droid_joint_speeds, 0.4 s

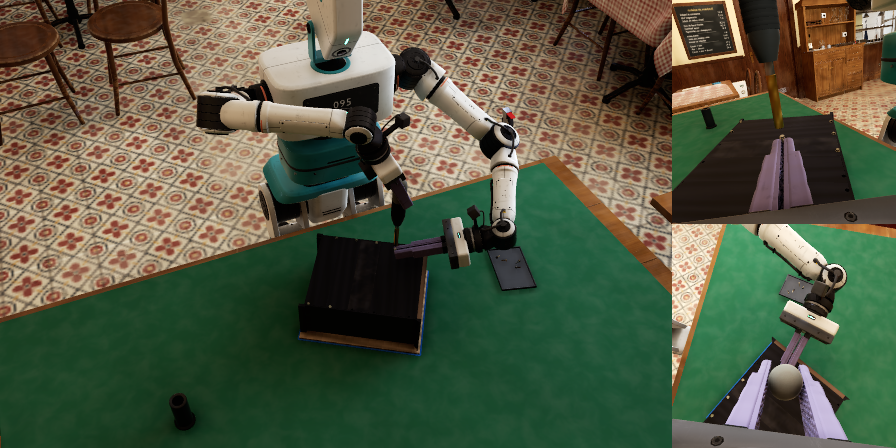R joints 127 21 -108 88 -43 67 148, 450 29 1113, 0 42 -91, 100 1 0, 33. L joints 57 35 -69 70 -35 77 -96, 453 31 927, -33 -92 -20, -94 33 -1, 2. Torso joints 346. Base. Camera 1446 -502 2160, -66 24 -71, 36 93 -2

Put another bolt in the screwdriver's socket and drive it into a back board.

[-0.03, 0.00, -0.02, 0.04, -0.03, -0.06, 0.01, 0.99, 0.00, 0.00, 0.00, 0.00, 0.00, 0.00, 0.01, 1.00, 0.000, 0.000, 0.000, 0.000]
